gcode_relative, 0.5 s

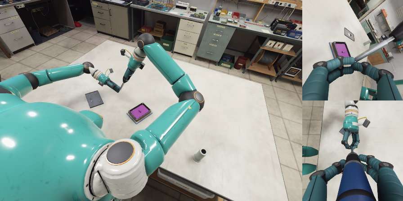R 476 2 1063, 3 43 -90, 100 5 6, 27, tips 0 -23 145, 12 21 146, -12 21 146. L 474 63 921, 0 -91 -42, -61 -33 72, 0, tips 0 5 128, 12 -4 130, -12 -4 130. Base. Camera -33 -307 1530, 64 20 -74, 38 -92 8

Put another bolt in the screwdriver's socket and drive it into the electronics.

T1 G91 G1 X-0.1 Y-1.0 Z0.0 A-2.5 B-11.3 C25.5 S12.0
